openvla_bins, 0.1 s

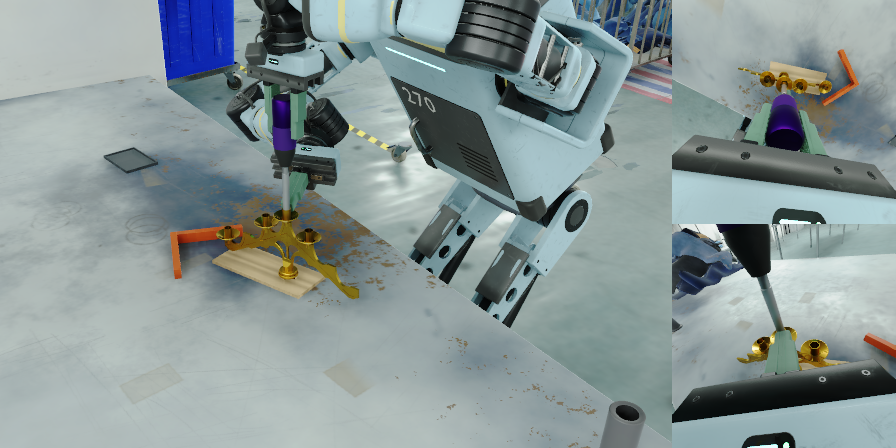R -77 -35 1199, -27 71 -65, -96 -14 24, 0. L -77 -148 1116, -2 88 47, -80 -29 52, 36. Base. Camera 1442, 1 -88 -48

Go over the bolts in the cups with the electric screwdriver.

128 128 128 128 128 128 0 128 128 128 128 128 128 1 128 128 128
